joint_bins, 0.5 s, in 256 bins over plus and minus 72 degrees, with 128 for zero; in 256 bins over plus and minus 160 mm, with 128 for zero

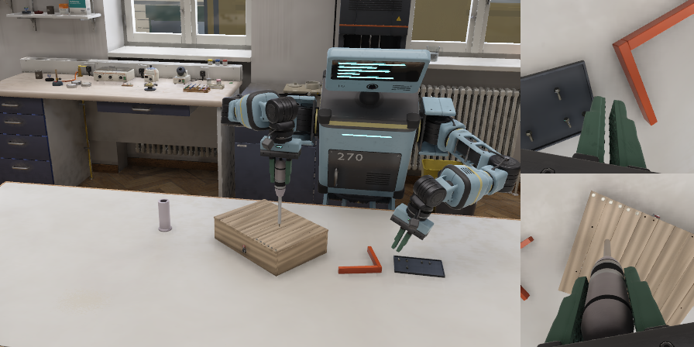R joints 141 38 -91 80 -76 104 48, 573 -253 1043, -1 0 -100, -9 -100 0, 33. L joints 110 34 -82 91 -84 78 30, 539 106 835, -8 -33 -94, -41 -85 34, 6. Torso joints 348. Base. Camera 2054 -69 1643, -92 -15 -37, -17 99 1

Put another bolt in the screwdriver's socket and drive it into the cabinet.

124 140 127 126 122 127 113 0 132 122 114 127 113 142 171 19 128 128 128 128
